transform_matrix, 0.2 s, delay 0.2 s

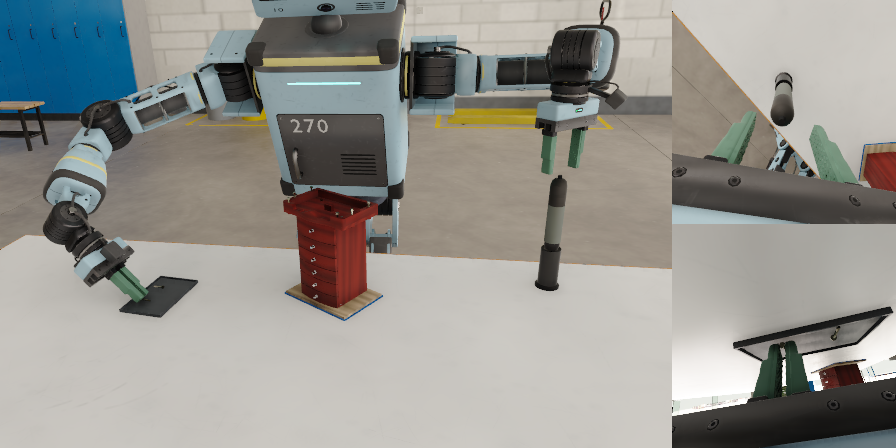R 517 -332 20, 8 71 -70, -99 11 0, 6. L 336 497 262, 0 0 -100, 64 -77 0, 62. Base. Camera 1406 286 575, -90 -20 -38, -20 98 -4
right matrix: -0.082 -0.993 0.079 0.517 -0.697 0.114 0.707 -0.332 -0.712 0.003 -0.702 0.020; gripper: 0.006
left matrix: 0.766 0.643 0.002 0.336 0.643 -0.766 -0.002 0.497 0.000 0.002 -1.000 0.262; gripper: 0.062
base: 0.000 0.000 0.000

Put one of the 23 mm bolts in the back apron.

right matrix: -0.155 -0.987 0.047 0.512 -0.740 0.148 0.656 -0.316 -0.654 0.067 -0.753 0.062; gripper: 0.000
left matrix: 0.765 0.643 0.002 0.336 0.643 -0.765 -0.002 0.497 0.000 0.002 -1.000 0.263
